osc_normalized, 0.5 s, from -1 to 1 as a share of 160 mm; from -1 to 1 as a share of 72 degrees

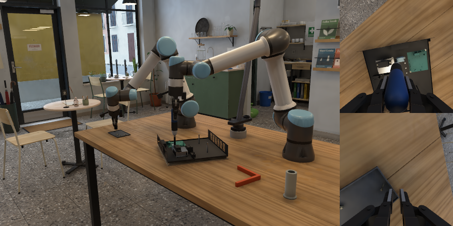R 494 -651 46, -22 -35 -91, -49 -76 42, 13. L 472 -39 217, 5 -3 -100, -61 -79 0, 32. Camera 1423 1109 567, -61 -76 -22, -78 63 -3

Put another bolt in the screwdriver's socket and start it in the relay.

[0.000, 0.000, 0.000, 0.000, 0.000, 0.000, 0.69, -0.002, 0.004, 0.020, 0.000, 0.000, 0.000, 1.00]
